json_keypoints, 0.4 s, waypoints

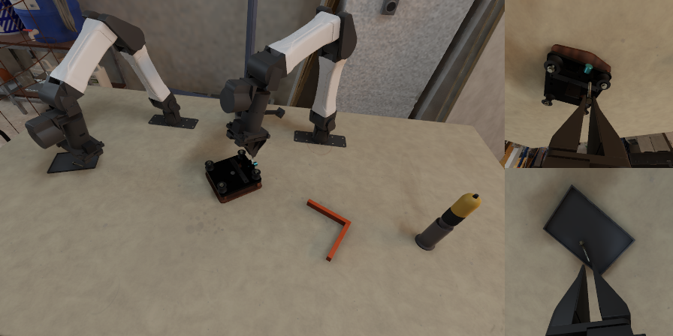R 362 -494 57, -2 -25 -97, -94 32 -6, 12. L 309 77 116, 23 -20 -95, 66 75 1, 10. Camera 841 160 618, -68 -11 -73, -17 99 1
{"right": {"points": [364.3, -463.4, 173.0, 377.0, -499.2, 58.1, 346.3, -488.7, 56.0]}, "left": {"points": [281.5, 100.9, 230.4, 319.1, 88.6, 116.1, 298.8, 65.8, 116.0]}}

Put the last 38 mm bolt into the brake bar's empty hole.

{"right": {"points": [367.2, -473.4, 172.5, 379.4, -517.1, 60.2, 347.5, -511.3, 59.2]}, "left": {"points": [281.7, 100.6, 230.6, 315.8, 84.8, 116.1, 302.2, 69.5, 116.0]}}
